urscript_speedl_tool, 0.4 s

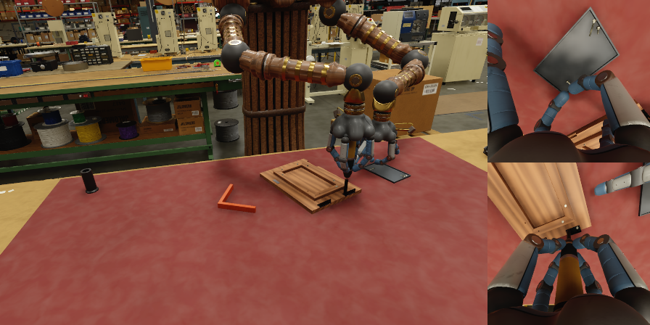R 320 463 874, 1 100 -1, 81 -1 -58, 24, tips 0 -21 177, 23 1 178, 0 22 178, -21 1 178. L 491 555 1061, -1 100 -1, 50 0 -86, 6, tips 0 13 162, 138 0 164, 0 -13 162, -138 0 164. Base. Camera 589, -2 44 90, 100 5 0

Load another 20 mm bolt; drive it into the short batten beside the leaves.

speedl(in_tool([0.000, 0.000, 0.000, 0.00, 0.00, 0.00]), a=5) # right
rq_move(243) # right
set_thumb([0.000, 0.000, 0.000]) # right
set_index([0.000, 0.000, 0.000]) # right
set_middle([0.000, 0.000, 0.000]) # right
set_ring([0.000, 0.000, 0.000]) # right
speedl(in_tool([-0.003, 0.001, -0.019, 0.00, 0.00, 0.00]), a=5) # left
rq_move(246) # left
set_thumb([0.000, 0.002, 0.003]) # left
set_index([0.008, 0.000, -0.004]) # left
set_middle([0.000, 0.000, 0.000]) # left
set_ring([-0.010, 0.000, -0.008]) # left
set_base([0.000, 0.000, 0.000])
